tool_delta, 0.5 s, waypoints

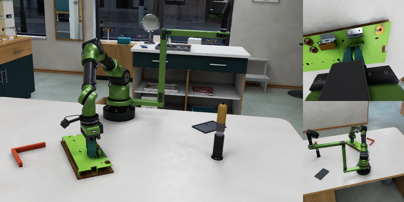R -204 570 1101, 4 100 2, 44 0 -90, 10. Camera 612, 1 31 95, 100 -4 0

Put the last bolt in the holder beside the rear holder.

R501500494500495500500
